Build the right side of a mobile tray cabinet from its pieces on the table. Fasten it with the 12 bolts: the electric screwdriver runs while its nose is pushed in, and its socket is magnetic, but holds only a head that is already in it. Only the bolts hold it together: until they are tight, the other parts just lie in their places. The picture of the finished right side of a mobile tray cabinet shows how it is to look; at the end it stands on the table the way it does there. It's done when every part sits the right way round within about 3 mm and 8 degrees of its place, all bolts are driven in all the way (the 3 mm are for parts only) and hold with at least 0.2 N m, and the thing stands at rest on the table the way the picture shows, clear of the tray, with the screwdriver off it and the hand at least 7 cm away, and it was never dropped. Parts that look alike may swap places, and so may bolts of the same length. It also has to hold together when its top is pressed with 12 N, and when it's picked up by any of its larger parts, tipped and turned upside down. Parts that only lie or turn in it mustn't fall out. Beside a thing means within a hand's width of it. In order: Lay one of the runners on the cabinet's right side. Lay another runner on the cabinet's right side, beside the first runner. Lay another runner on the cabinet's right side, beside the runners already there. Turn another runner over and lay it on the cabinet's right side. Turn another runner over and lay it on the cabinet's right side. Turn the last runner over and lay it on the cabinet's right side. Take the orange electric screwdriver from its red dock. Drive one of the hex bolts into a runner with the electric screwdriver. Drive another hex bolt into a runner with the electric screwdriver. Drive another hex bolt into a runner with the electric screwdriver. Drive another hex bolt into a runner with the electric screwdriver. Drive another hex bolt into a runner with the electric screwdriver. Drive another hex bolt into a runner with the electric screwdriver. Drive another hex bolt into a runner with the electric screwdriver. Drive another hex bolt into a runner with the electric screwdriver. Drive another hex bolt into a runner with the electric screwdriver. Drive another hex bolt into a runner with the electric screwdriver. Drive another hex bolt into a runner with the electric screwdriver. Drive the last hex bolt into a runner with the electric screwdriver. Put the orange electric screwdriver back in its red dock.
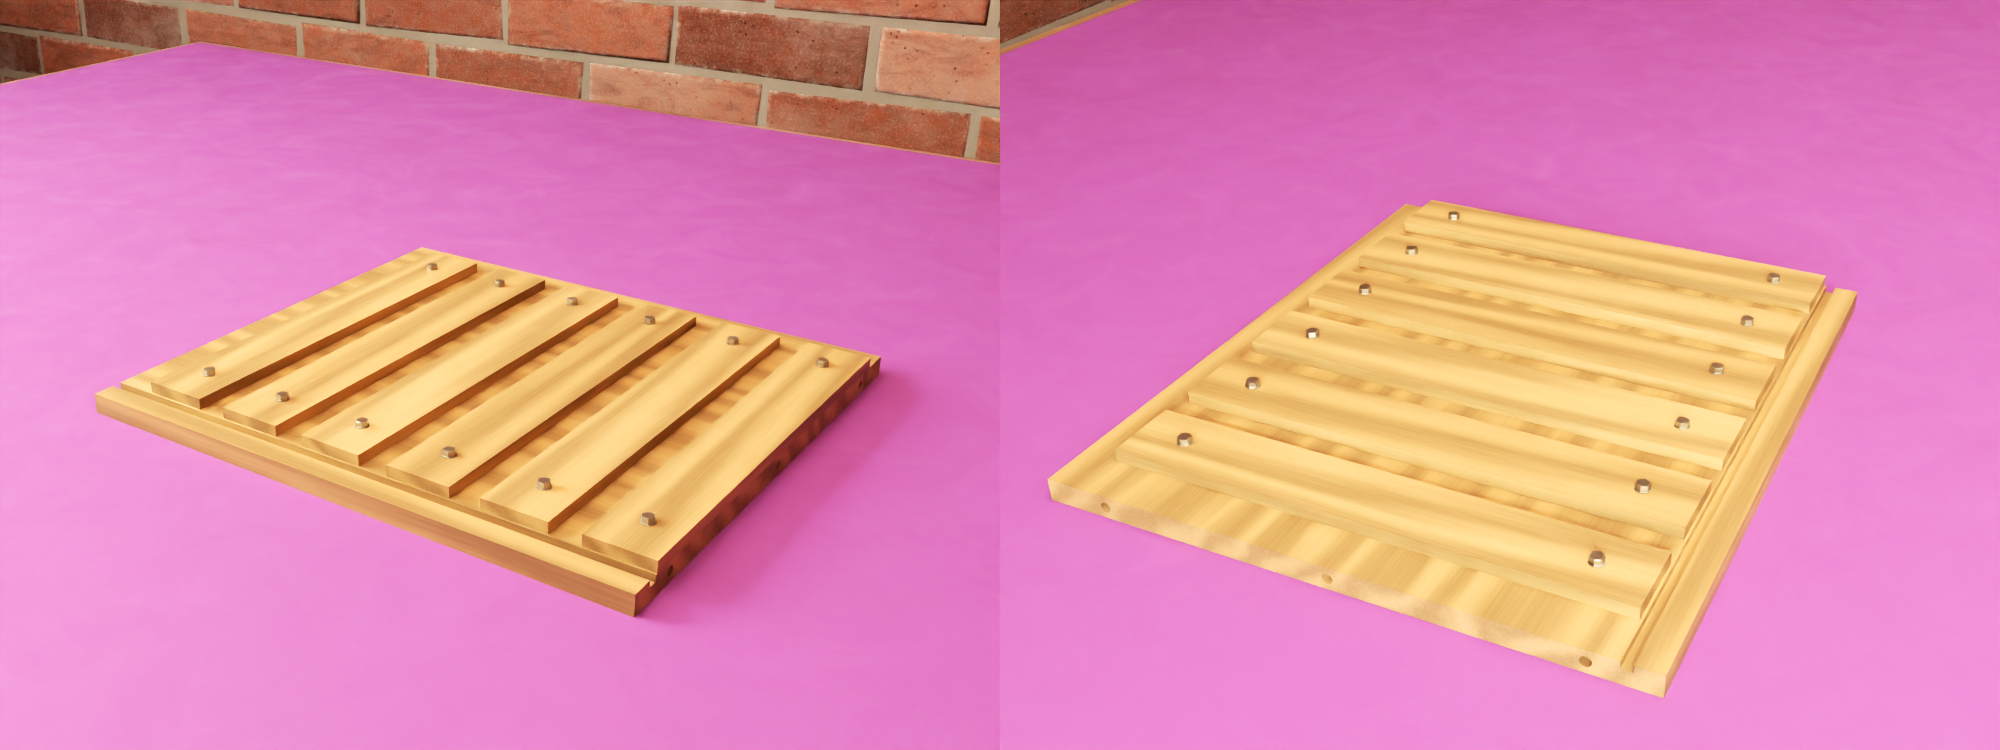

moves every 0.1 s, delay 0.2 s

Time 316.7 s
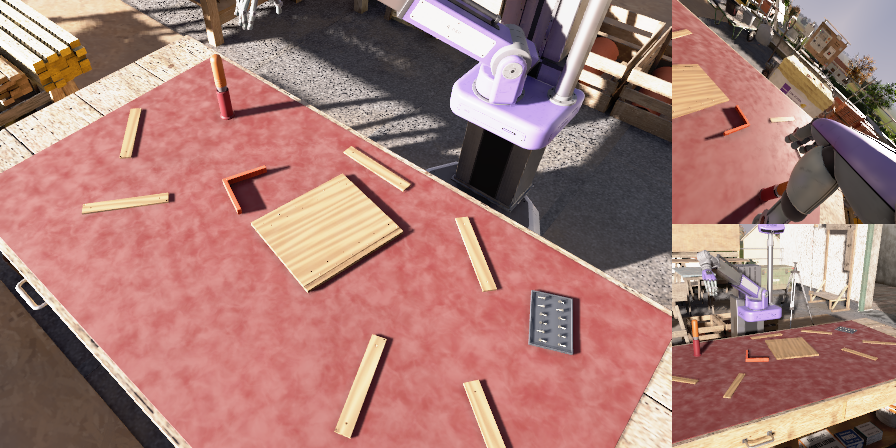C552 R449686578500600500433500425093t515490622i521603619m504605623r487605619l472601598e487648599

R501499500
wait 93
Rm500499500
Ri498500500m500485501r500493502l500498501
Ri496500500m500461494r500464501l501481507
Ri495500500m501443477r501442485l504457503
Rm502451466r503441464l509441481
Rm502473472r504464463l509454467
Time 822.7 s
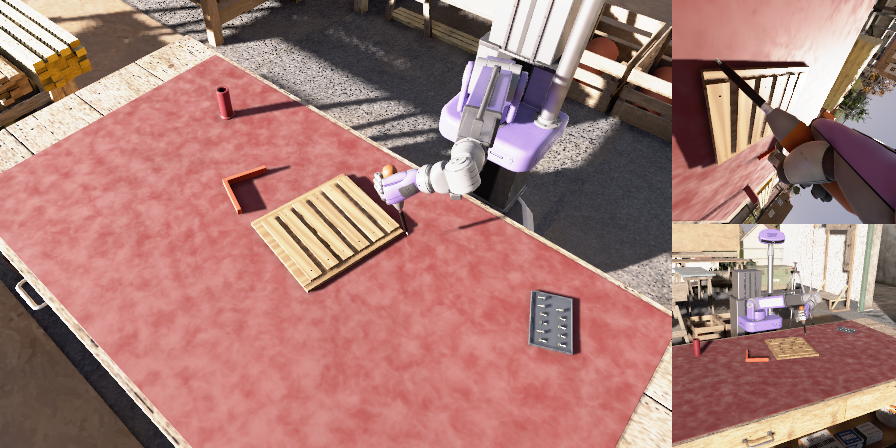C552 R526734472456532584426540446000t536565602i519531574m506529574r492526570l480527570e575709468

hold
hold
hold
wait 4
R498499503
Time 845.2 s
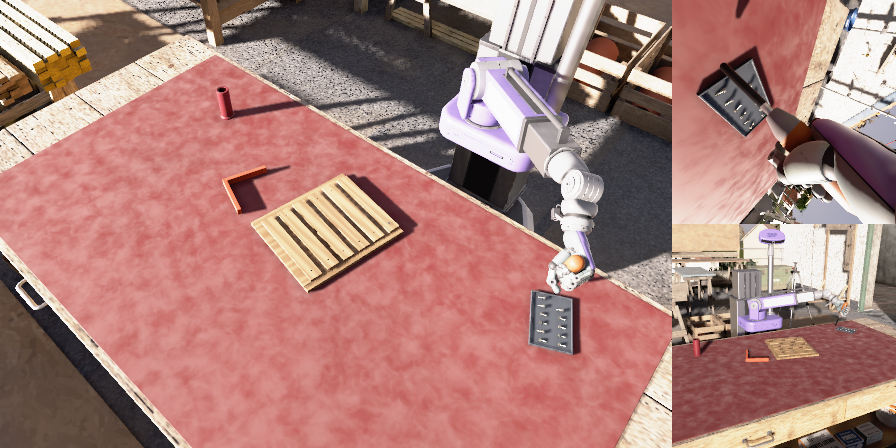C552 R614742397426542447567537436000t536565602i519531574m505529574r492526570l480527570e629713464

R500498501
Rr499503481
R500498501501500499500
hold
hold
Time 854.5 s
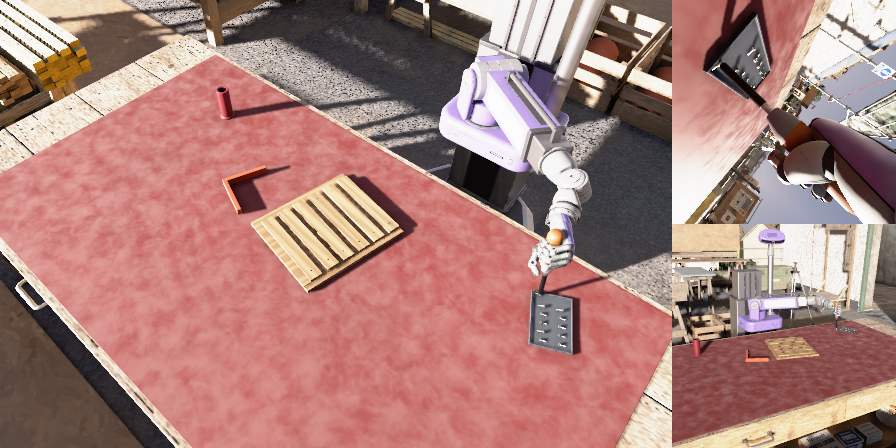C552 R604738409410516459543512410000t536565602i519531573m505529574r492526570l480527570e633726479

R513498481517494508500
R513499481518493508500i502499484
R513501484517492507500
R514503486517491507500
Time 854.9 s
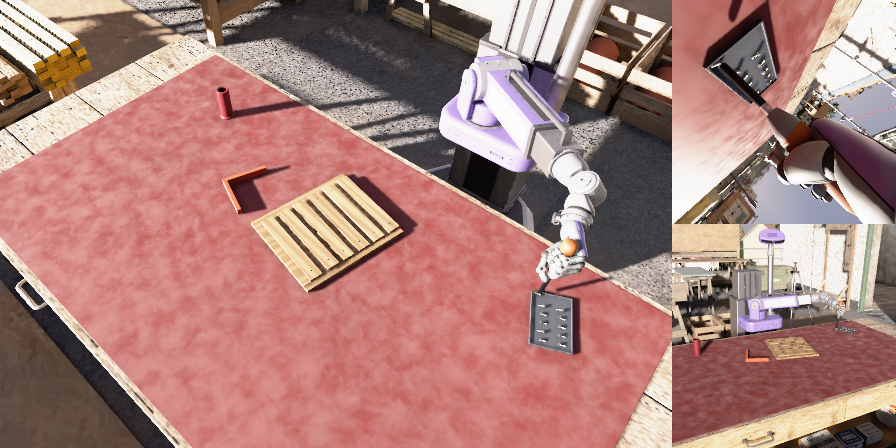C552 R608737403411514458545532417000t536565602i519531573m505529574r492526570l480527570e636721471

R514505489516490506500t498505497l503500480
R514506490516489506500
R515507491515488506500
R517508492515487506500i501500484
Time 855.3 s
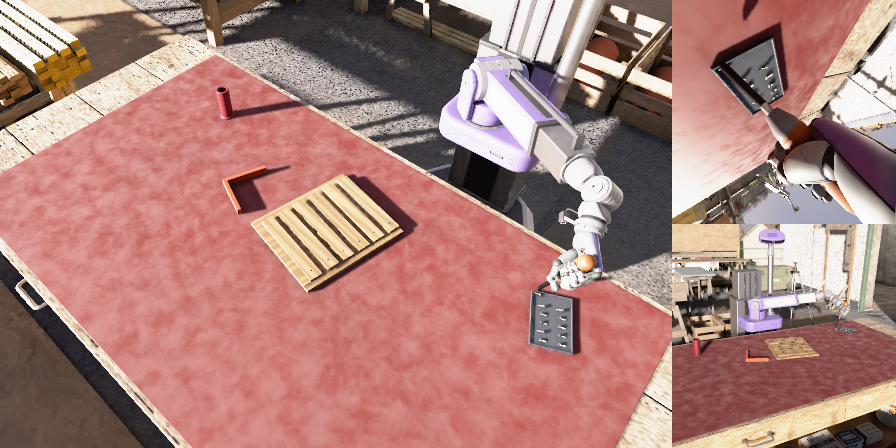C552 R615739396415515449549557434000t536565602i519531573m505529574r492526570l480527570e640716461

R518509494515487505500
R518509495514486505500m501500498
R519510497513485505500
R519510499513485504500
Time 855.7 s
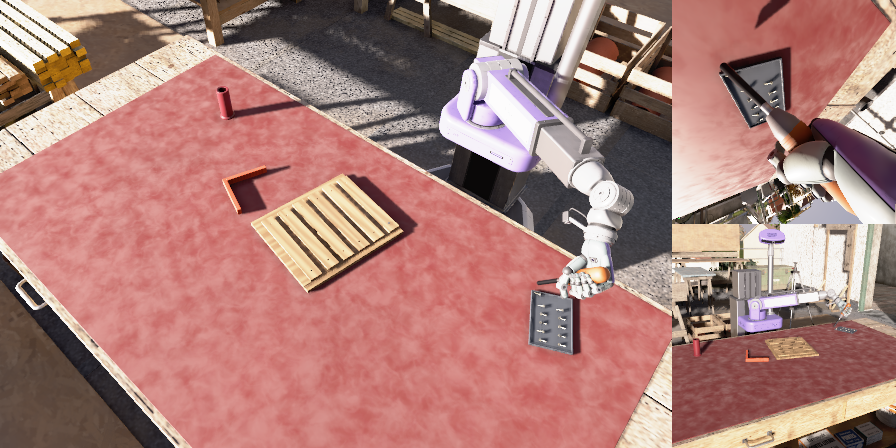C552 R621742393422517440552572453000t536565602i519531573m505529574r492526570l480527570e642715458

R519510502512484504500
R519509503511484504500
R520509506511483504500i500500484m500500499
R520509507511483503500
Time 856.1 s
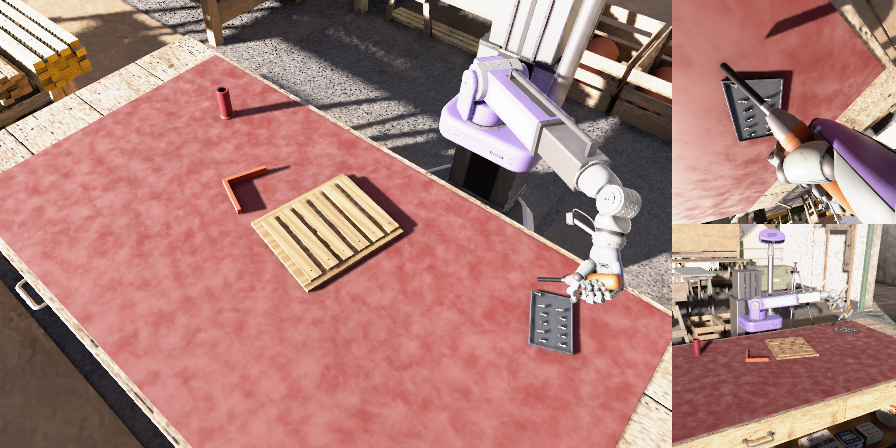C552 R630748391436523427553583480000t536565602i519531573m506529574r492526570l480527570e645715456

R520510510510482503500m499500499
R519510511509482503500
R516508510507484502500
R513505508506486501500
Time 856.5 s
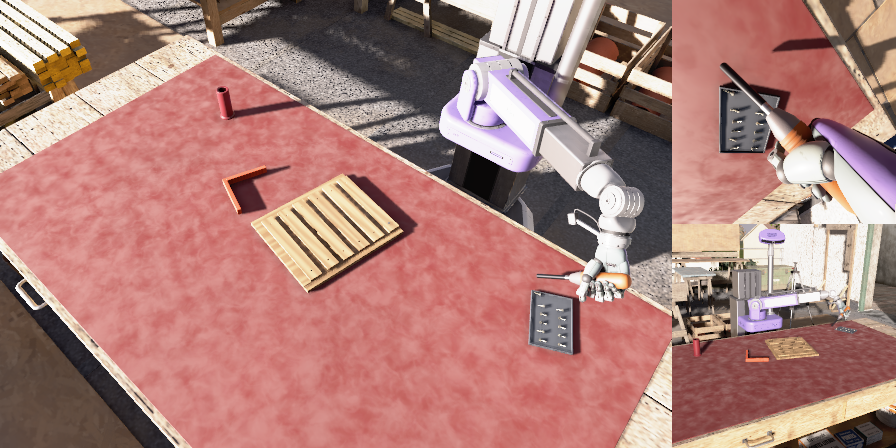C552 R639752394453530417549587504000t536565602i519532573m505529574r492526570l480527570e646716457

R509502506505490501500
R506501505503493500500i501499484
Rm500500498
hold
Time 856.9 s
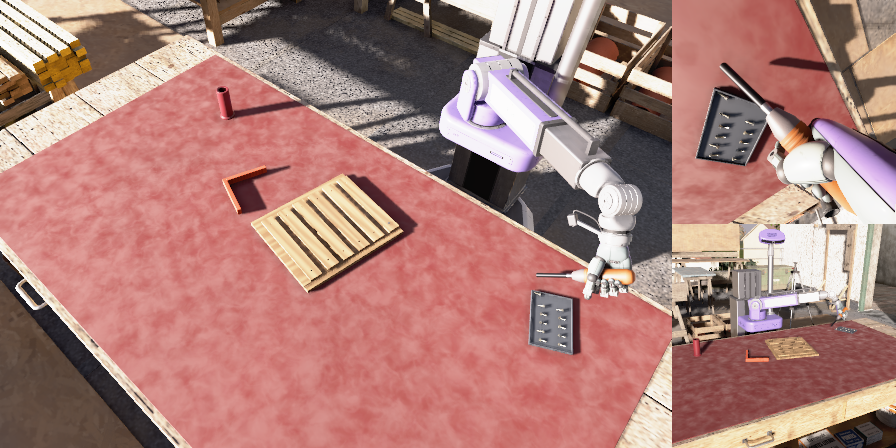C552 R644755396465535413545588517000t536565602i519532573m505529574r492526570l480527570e646716458

R500498501501500500500
hold
hold
R500498501501500500500
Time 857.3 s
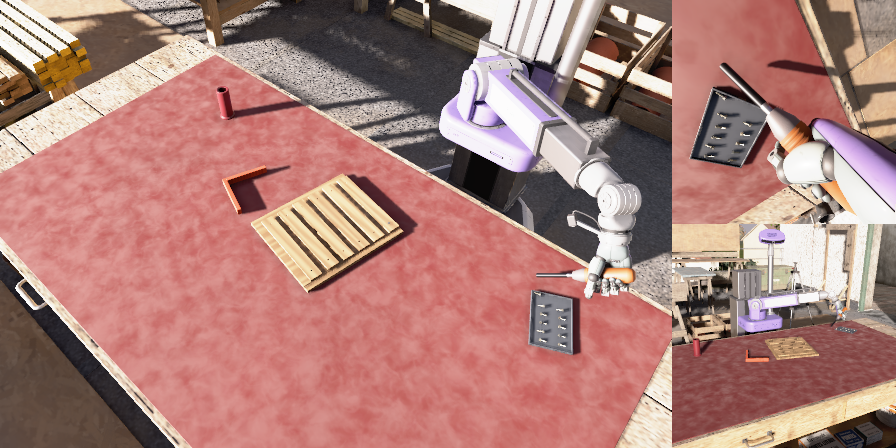C552 R645755397468536412545587519000t536565602i519531573m505529574r492526570l480527570e646716459

hold
Rm501500498
Rl503500481
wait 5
Rm500500499
hold
hold
Rr500503482
Rm499500498
hold
hold
Rl502500481
hold
hold
hold
R499498500
R499496499502501499500m501499499l503500481
R498493497503502497500i502499485
R498491494505504495500
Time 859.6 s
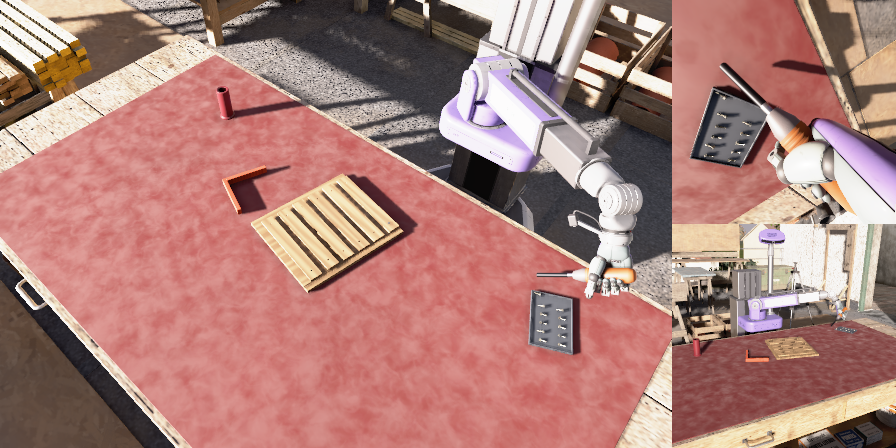C552 R645755397468536413545587520000t536565602i519531573m505529574r492526570l480527570e646715458

R497491490507505492500
R496492486509507489500m500500498
R494493484511508488500
R495494482512509487500i501500484
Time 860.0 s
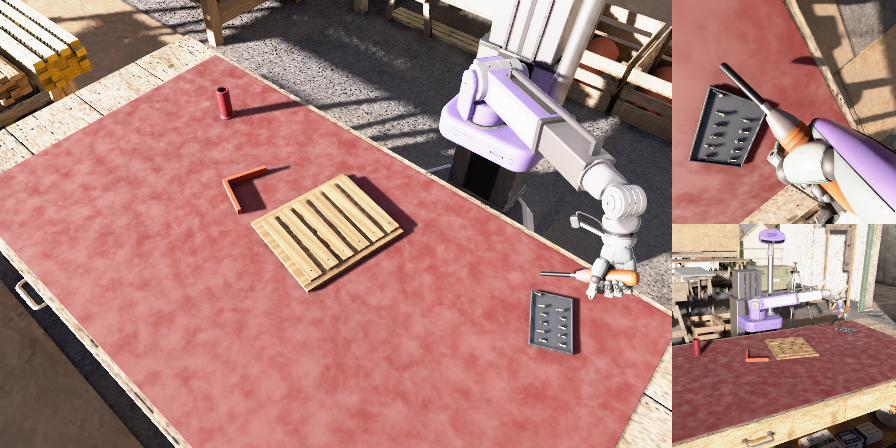C552 R644753394466545417552582523000t536565602i519531574m506528574r492526570l480527570e644712453

R495496483513509487500
R495499484513509486500
R495502485513508486500
R495505485513508487500l503500480
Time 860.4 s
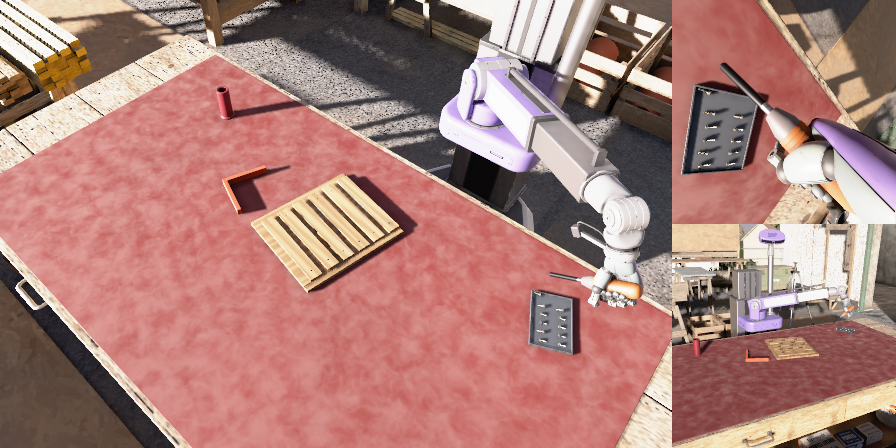C552 R642753387466565432571565528000t536565602i519531573m506528574r492526570l480527570e638705435

R497507487512507488500
R497508489511507489500i500500485m499501499
R498508493509505490500
R499506496507503493500
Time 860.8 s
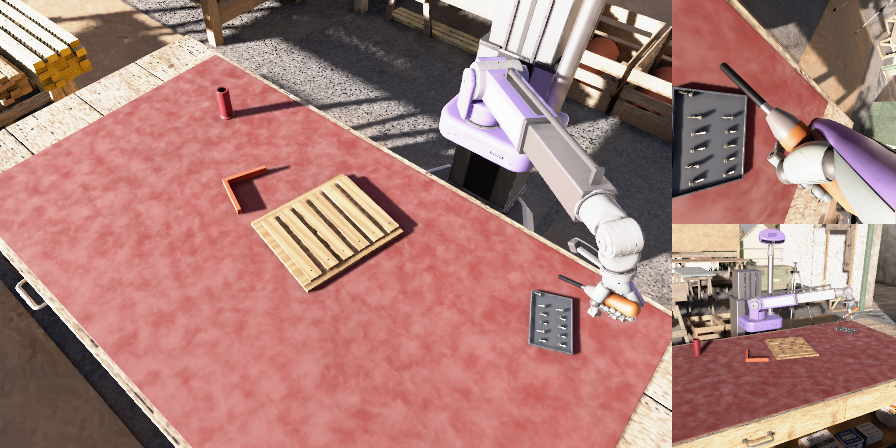C552 R641757381472580447583548529000t536565602i519531573m506529574r492526570l480527570e631706422

R500505498504502496500
hold
hold
Rm501500498
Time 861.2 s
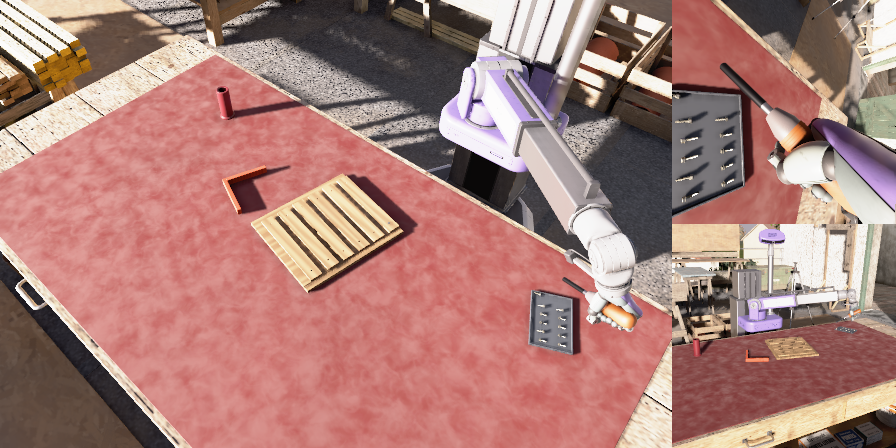C552 R641760380476585453587541529000t536565602i519532574m505529574r492526570l480527570e628709417

hold
hold
Ri501499485
hold
hold
hold
hold
Rm500499498
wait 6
Rm499500498
hold
hold
hold
hold
hold
Rm501500499
hold
Rl502500481
hold
hold
Ri502499485
Rl503500481
Rm500501498r499503481
hold
hold
Ri501499485
hold
hold
Rm500500498
hold
hold
Ri500500484
Rm499499499r500503482l503500480
hold
hold
Rm500500498
hold
hold
hold
R499496502m501500498
R499494503499499501500i501499485
R500491504497498503500
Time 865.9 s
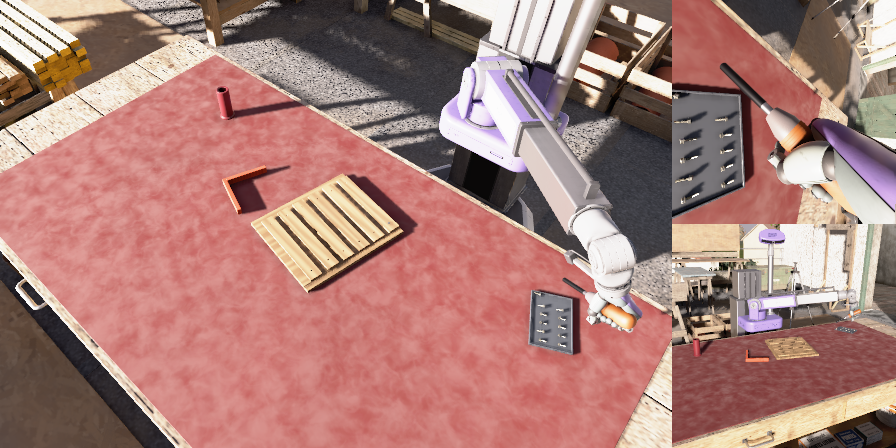C552 R641760380476585453587541529000t536565602i519532573m505529574r492526570l480527570e628709418

R501488505494497507500
R501487508492496509500
R501487512489495512500
R502489515488494513500
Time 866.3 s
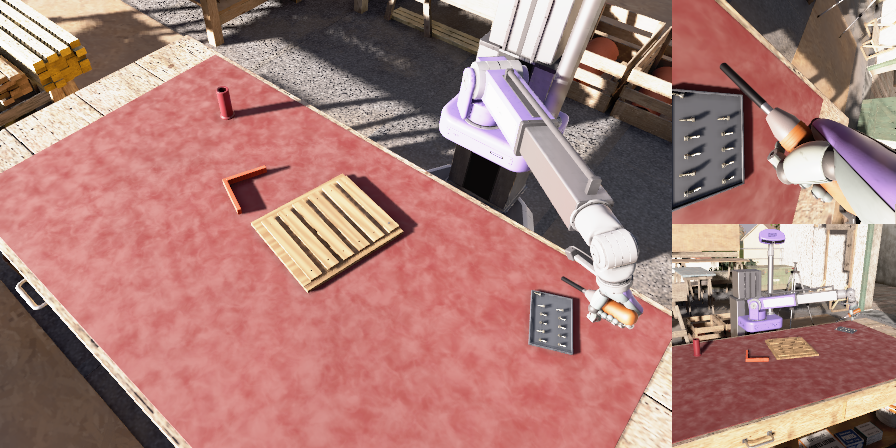C552 R641757381472581448583548529000t536565602i519531574m506529574r492526570l480527570e631706422

R503491516487493514500
R503493516488492515500
R504495517488492515500
R505497517488492514500
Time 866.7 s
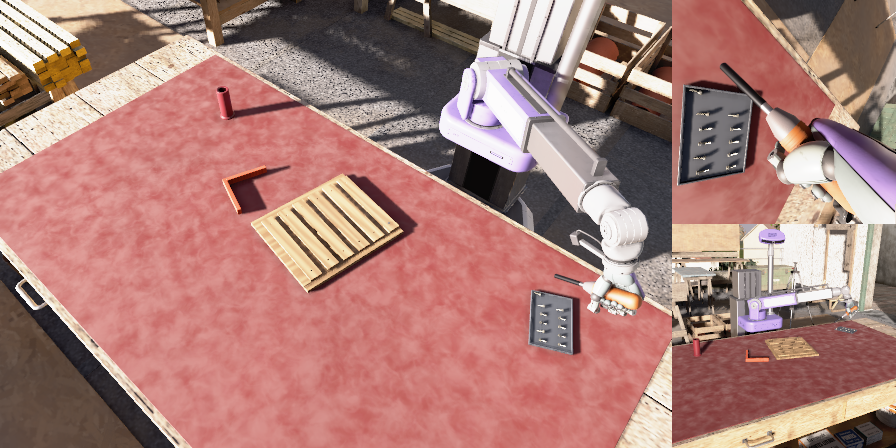C552 R641753386465565433571566526000t536565602i519531574m506529574r492526570l480527570e639706436

R505500518488491514500
R505502517489492513500m499500499
R504504516491493512500
R503505513493495509500
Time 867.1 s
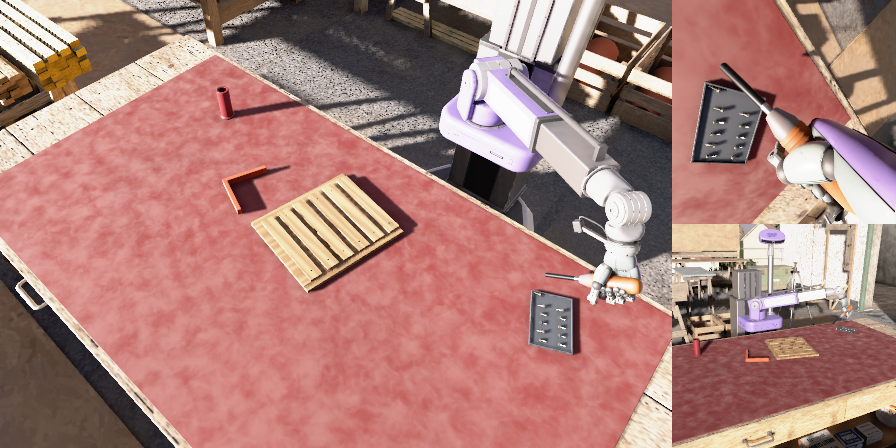C552 R643752391463545419553582521000t536565602i519531573m506529574r492526570l480527570e645711450

R502506509495496506500
R502504505498498503500
hold
Rm501500498
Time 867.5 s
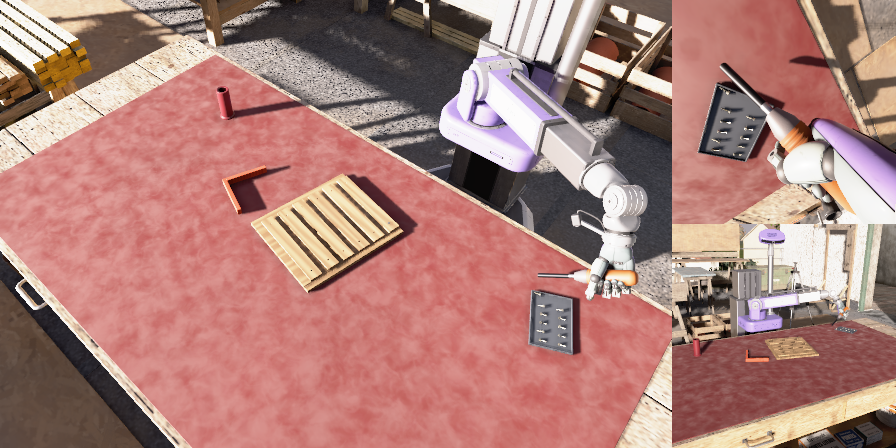C552 R644754395464533413543589516000t536565602i519531573m505529574r492526570l480527570e647715457

R499499501l503500481
hold
Ri502499485
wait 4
Ri501500485
hold
hold
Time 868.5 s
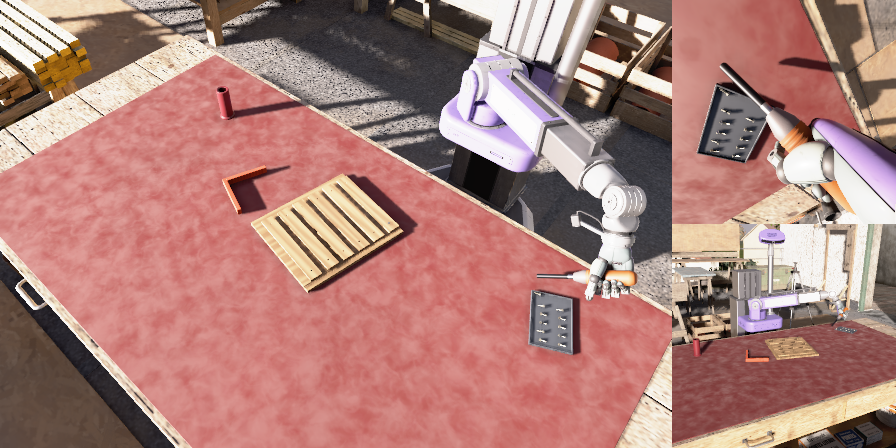C552 R644755395464532413542589516000t536565602i519531573m506529574r492526570l480527570e647716458

Rr500503482
Rm499500499
hold
hold
Ri500499485
hold
Rl502500481
Rm501500498
hold
hold
Rl503500481
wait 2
R499496500501500499500i501499485
R498493499502501498500
R498491495505503495500
R497490491508505492500
R497491487510507489500
R496493485511508487500
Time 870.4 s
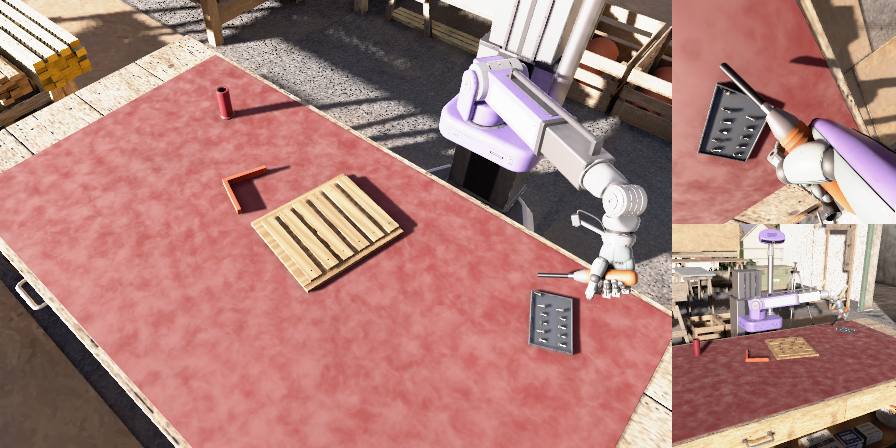C552 R644753395463536414545588517000t536565602i519531573m506529574r492526570l480527570e647714456

R494495484512509486500
R494497485513508485500m499500498
R494500485513508485500
R494502486513508485500
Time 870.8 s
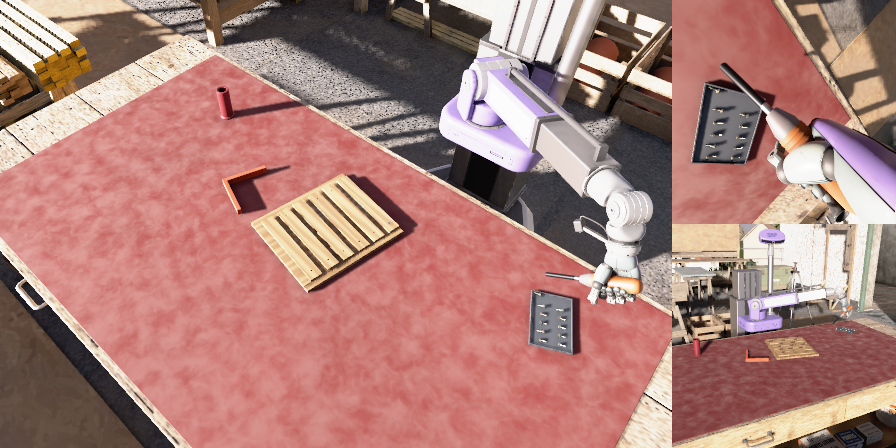C552 R642752388462556426562574524000t536565602i519531573m506529574r492526570l480527570e640706439

R495505486514507486500
R496506488513506486500
R497508490512506487500l503500480
R498509492510505489500m501500499
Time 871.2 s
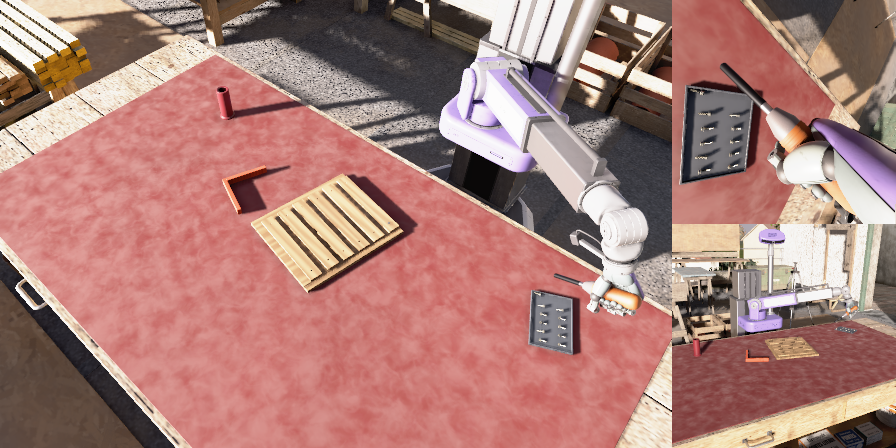C552 R640754384467572439576558528000t536565602i519531573m505529574r492526570l480527570e635705428

R499508495507503492500
R500506497504502495500
hold
R500500501
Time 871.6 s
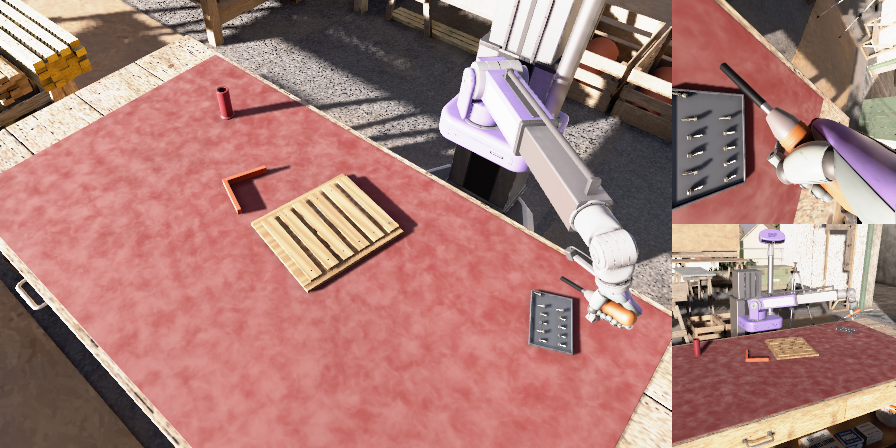C552 R640759380475584452586542529000t536565602i519531573m506529574r492526570l480527570e628708418

Rm500500498
hold
hold
R500498501501500500500
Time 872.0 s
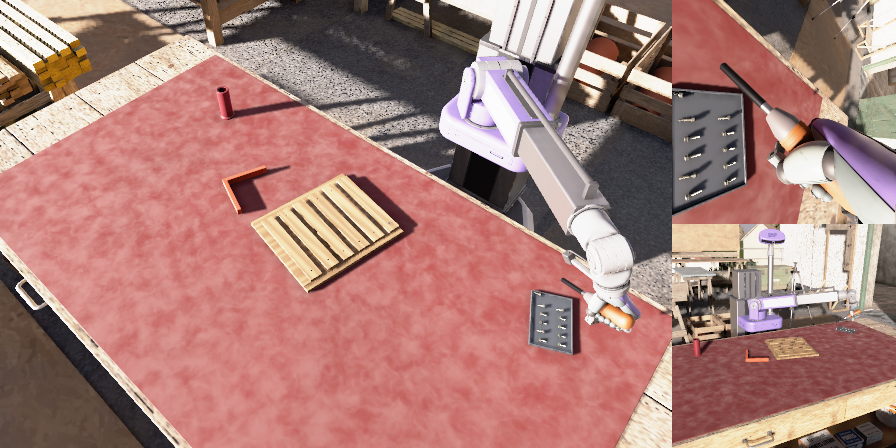C552 R640760380476585453587541529000t536565602i519531573m506529574r492526570l480527570e628708417

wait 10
Rm499500498
hold
hold
hold
Ri502500485
hold
Rm501500498
hold
Rr499503482
hold
Ri501499485l503500481
hold
hold
hold
Rr500503482
hold
hold
Ri500500485
hold
hold
hold
hold
hold
hold
Rm499500499
Ri501499485l502500481
hold
hold
hold
Rm501499498l503500481
hold
R500497501
R499493500500501500500
R497489498499502501500
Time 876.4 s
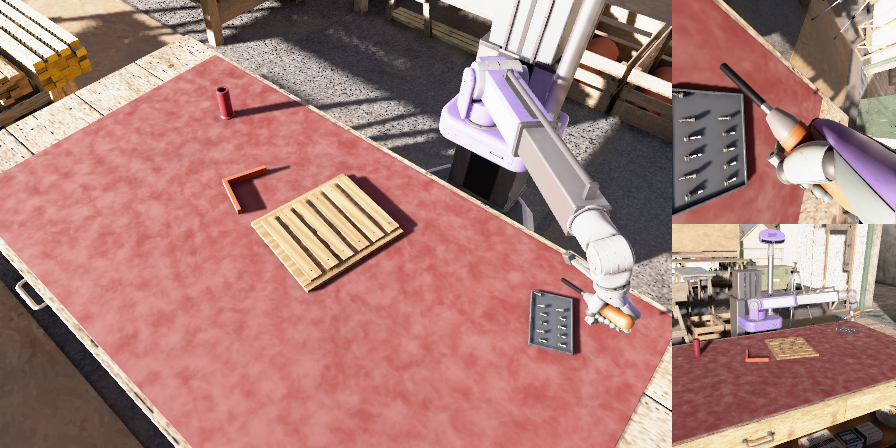C552 R640760380476585454587541529000t536565602i519531573m506528574r492526570l480527570e628708417

R494486495497505503500m500500498
R491485492496508505500
R488484489494511507500
R487484487493513508500
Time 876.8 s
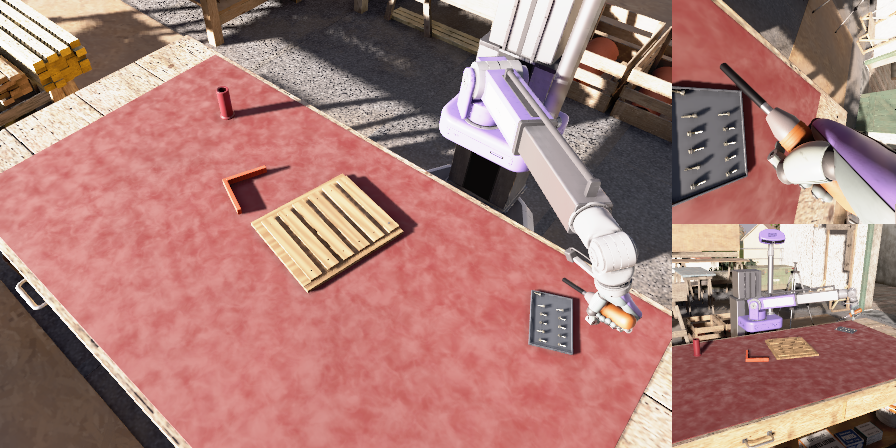C552 R638756378471583453587544524000t536565602i519531573m506528574r492526570l480527570e628706417

R486485486491514508500
R486485486490514508500
R486485488489514507500
R488485490488513507500m500501499l503500480
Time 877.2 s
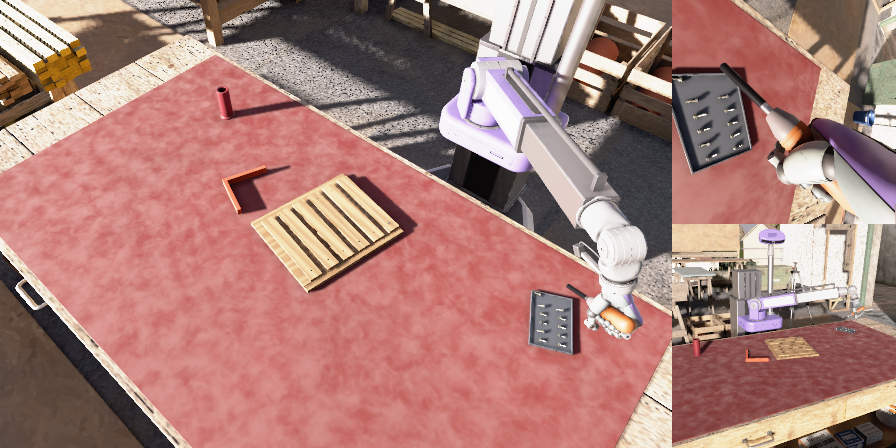C552 R632750371453573451584555501000t536565602i519531573m506528574r492526570l480527570e631702417

R488485492487512507500i502499485
R490485493487512507500
R491486493486511506500
R493487494485510506500
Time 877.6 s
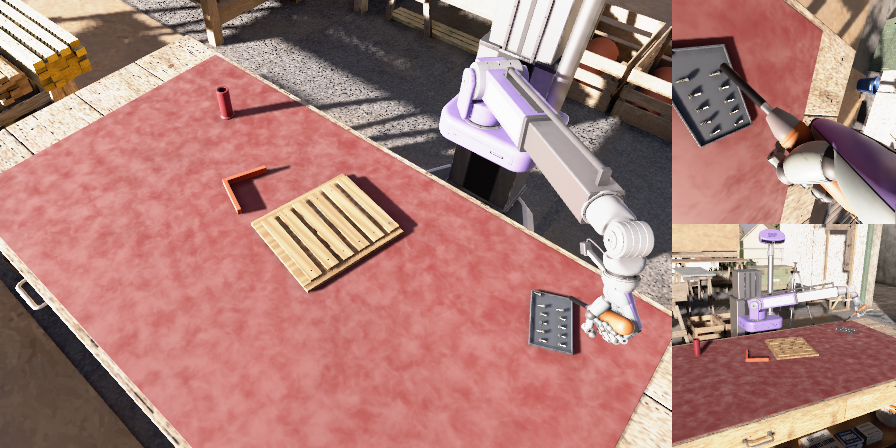C552 R626745367438560449577560478000t536565602i519531574m506529574r492526570l480527570e634701421

R493489495484509506500
R495491496484508505500i501500485m500500498r500503482
R497495497485507504500
R500499498487505503500
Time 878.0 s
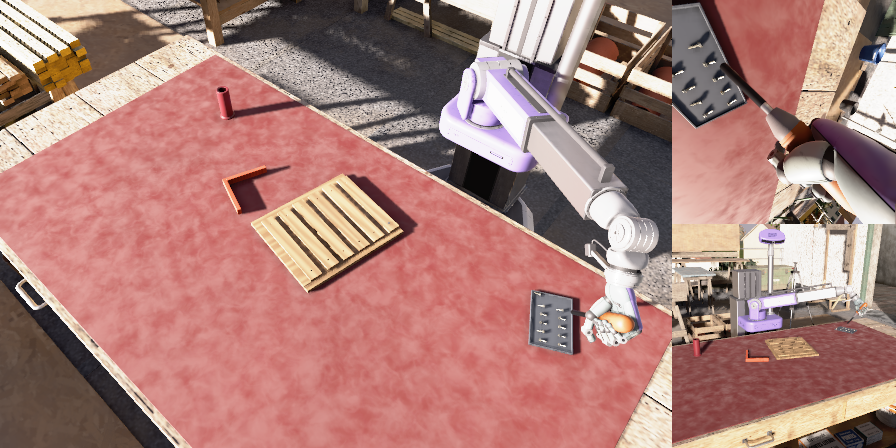C552 R623740364428544447568559456000t536565602i519531573m506529574r492526570l480527570e637704425

R501503500491503502500
R501504501495501501500
R500503501
Rm500499498
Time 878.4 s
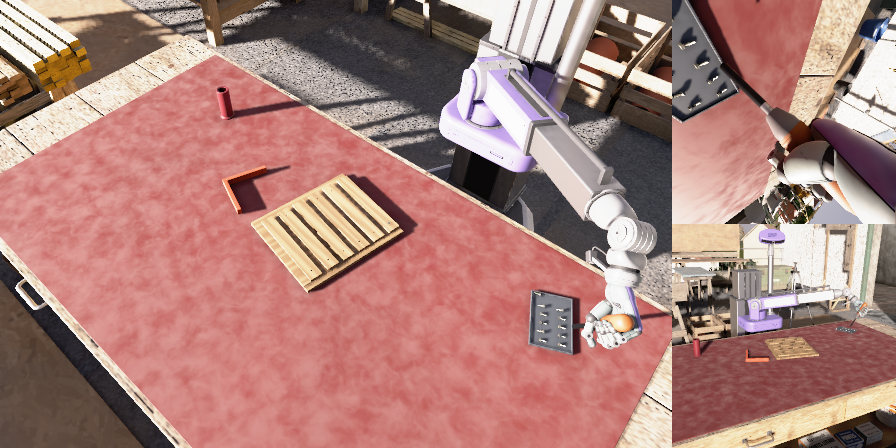C552 R623741363424535446564554445000t536565602i519531573m506529574r492526570l480527570e640709428

R500499501500500500500i500499485
hold
hold
hold
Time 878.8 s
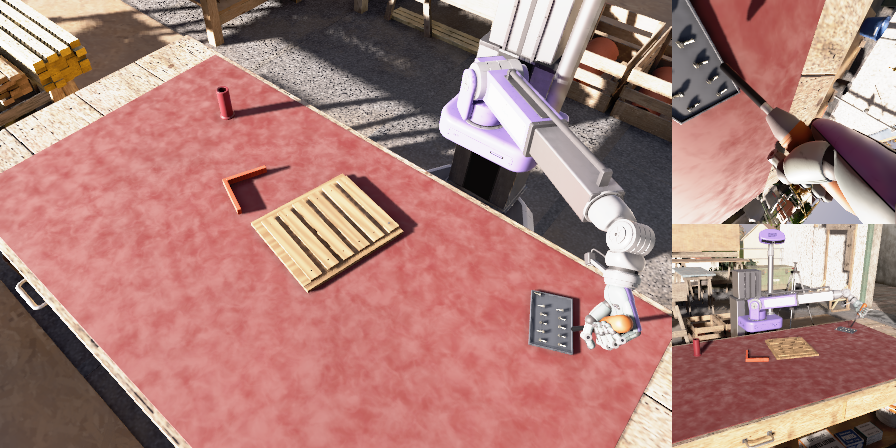C552 R623742363424534445564554445000t536565602i519531573m506529574r492526570l480527570e640711429

hold
hold
hold
hold
hold
Ri501499485
Rm500500499
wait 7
R499497502
R499496502498500500500
R498494503496500500500m499501498
R497492505493499501500
R495490507489499502500
R494489509486499504500m500500498
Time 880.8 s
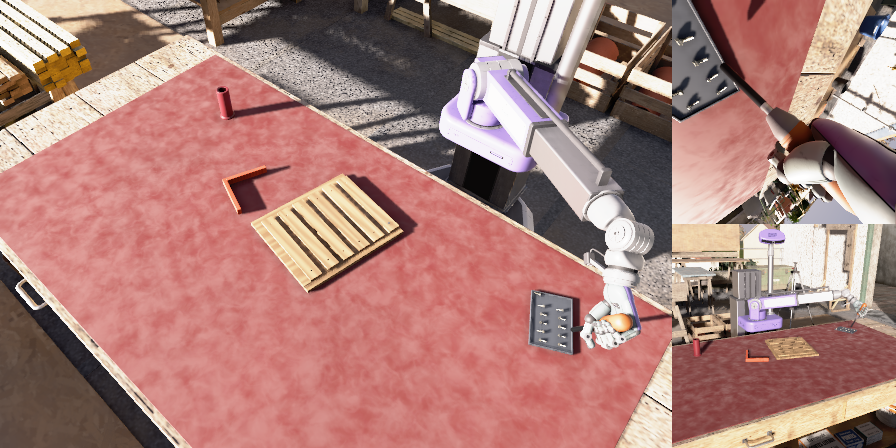C552 R623741363423531444563552443000t536565602i519531573m505529574r492526570l480527570e640712431

R493489510484499504500l503500481
R494490512483498504500
R494491512484498504500m501500498
R496494511487498504500
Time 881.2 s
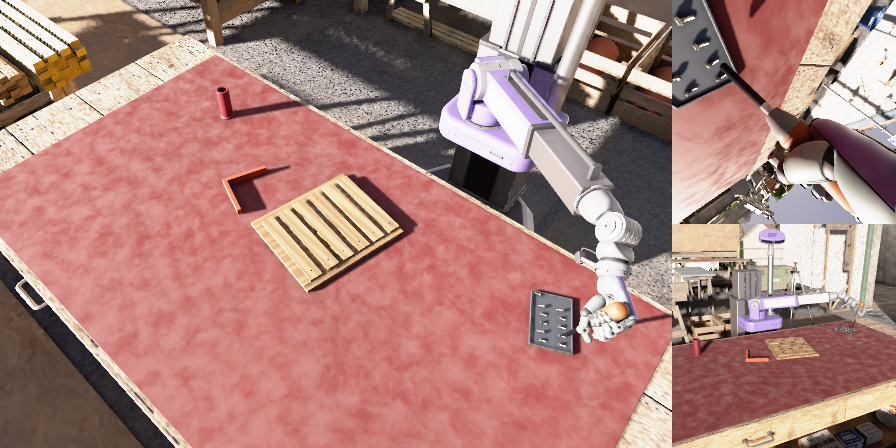C552 R620736366423516438562543435000t536565602i519531573m505529574r492526570l480527570e638717440

R497496507491499503500
R499499504
R499500501498500500500m500499499
R499501500r499503482
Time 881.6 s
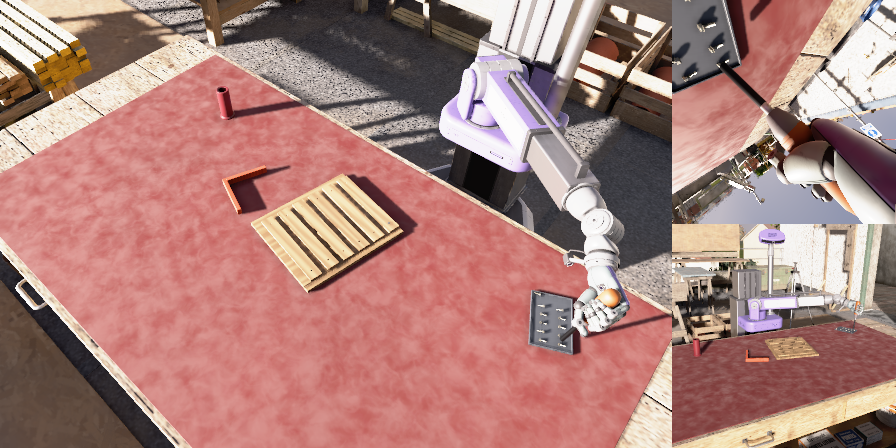C552 R619734369424502435562535430000t536565602i519531573m506529574r492526570l480527570e637723446

hold
Rm500500498
hold
hold
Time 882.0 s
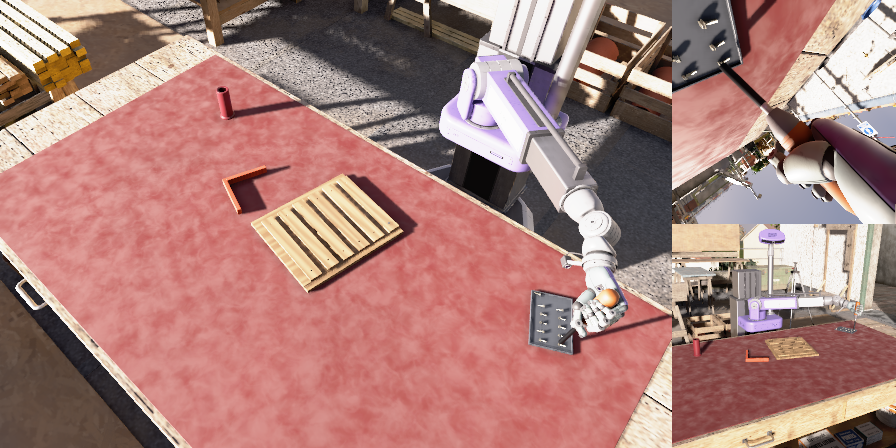C552 R619735369424501435562534429000t536565602i519531573m506529574r491526570l480527570e636724446

Rr500503482
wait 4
R500499501
hold
R500500500
R499500500
R499500500
R499500500
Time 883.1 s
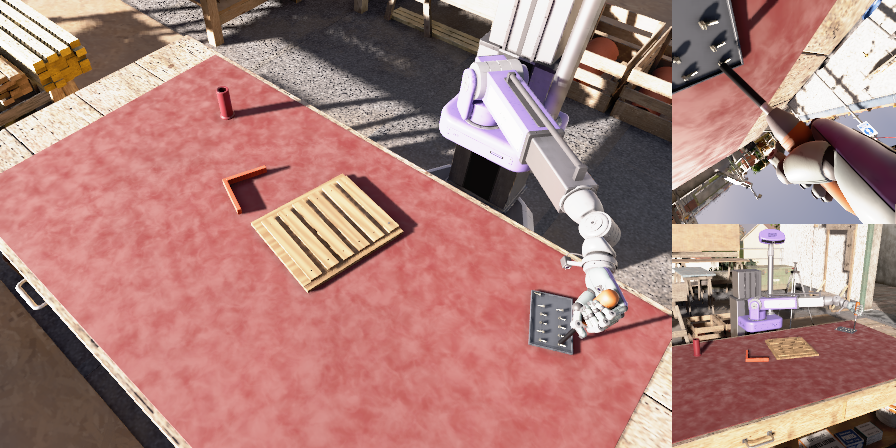C552 R619736369424501435562534429000t536565602i519531573m506529574r492526570l480527570e636724446

hold
R500500501
hold
Ri501499486
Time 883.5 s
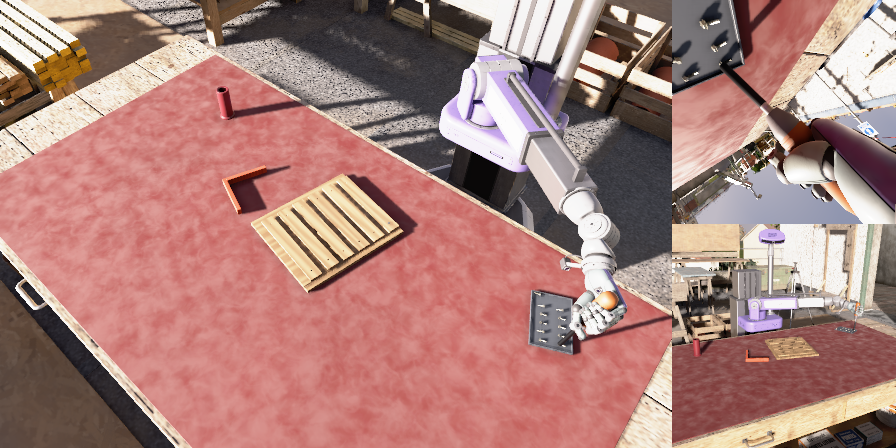C552 R619736368424501435562534429000t536565602i519531573m506529574r492526570l480527570e636725445

hold
R499498501l502500481
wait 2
R500498501
Rl503500481
hold
R499499501
hold
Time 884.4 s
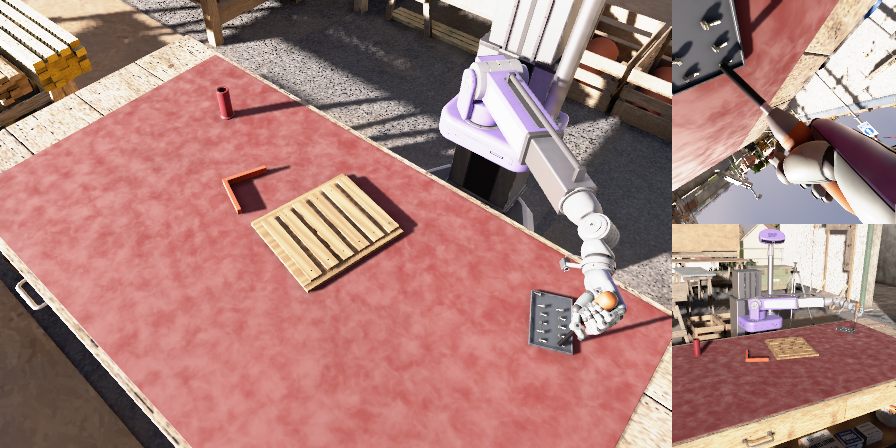C552 R619737368424501435562534429000t536565602i519531573m506529574r492526570l480527570e636725445

hold
hold
hold
Rm499500498
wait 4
R500499501m501500499
hold
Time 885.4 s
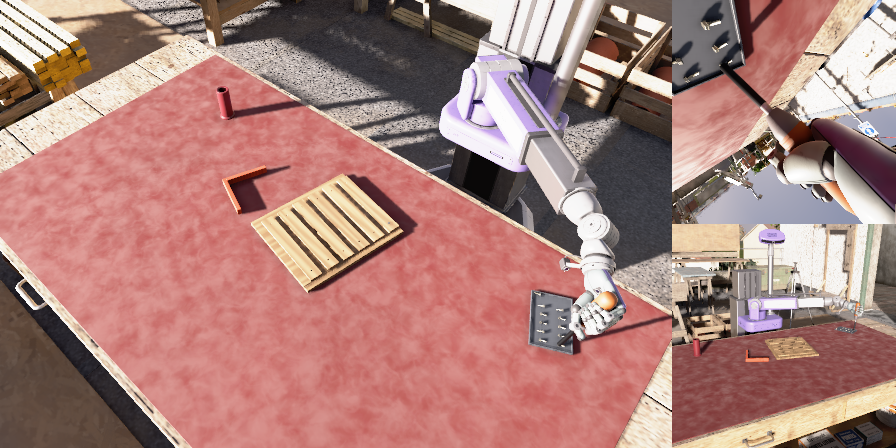C552 R618737368424501435562534429000t536565602i519531574m506529574r492526570l480527570e636725445

hold
R500498502
R500498502500501500500
R499499501500504500500
R498499500500509500500
R498498499500515499500t498505498
R499498499500520499500
R501498499500521500500
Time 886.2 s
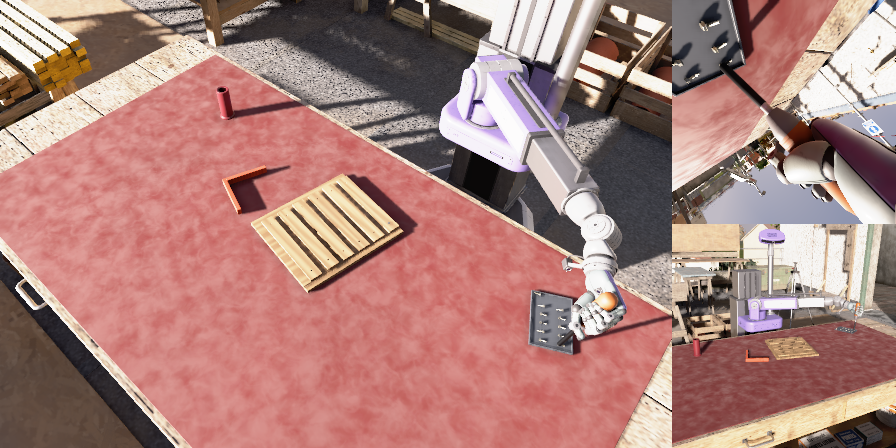C552 R618737369420501441556534425000t536565602i519531573m506529574r492526570l480527570e640725443

R500498499500519500500
R499499499500513500500
R498499499500509500500
R498499499500506500500
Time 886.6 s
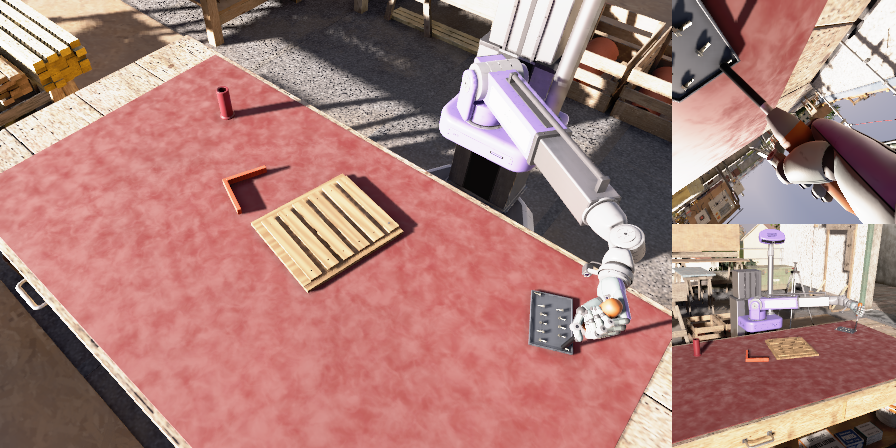C552 R617737369408502461537534414000t537565603i519531573m506529574r492526570l480527570e648725436

R499499499500506500500
R500499500499506499500t497506496m500500498
R501499500499505499500
R501498500r500503482
